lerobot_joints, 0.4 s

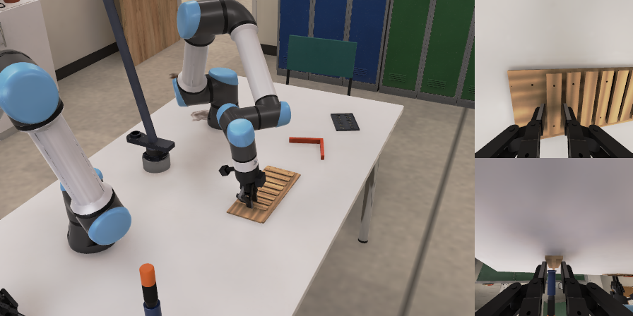R joints -117 17 126 98 64 24, 140 -782 33, 67 35 -65, -47 88 -1, 22. L joints 45 33 93 118 99 45, 427 -85 41, 2 21 -98, 1 98 21, 26. Camera 1014 -1300 1013, -40 76 -52, 89 45 -2
{"right_j1.pos": -117.4, "right_j2.pos": 16.5, "right_j3.pos": 125.9, "right_j4.pos": 98.3, "right_j5.pos": 64.2, "right_j6.pos": 23.8, "right_grip.pos": 25, "left_j1.pos": 45.2, "left_j2.pos": 33.1, "left_j3.pos": 92.9, "left_j4.pos": 118.4, "left_j5.pos": 99.1, "left_j6.pos": 44.8, "left_grip.pos": 30}

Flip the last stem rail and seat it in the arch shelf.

{"right_j1.pos": -115.7, "right_j2.pos": 8.2, "right_j3.pos": 127.8, "right_j4.pos": 93.8, "right_j5.pos": 62.8, "right_j6.pos": 20.4, "right_grip.pos": 20, "left_j1.pos": 40.8, "left_j2.pos": 28.8, "left_j3.pos": 93.3, "left_j4.pos": 114.8, "left_j5.pos": 92.7, "left_j6.pos": 47.9, "left_grip.pos": 42}
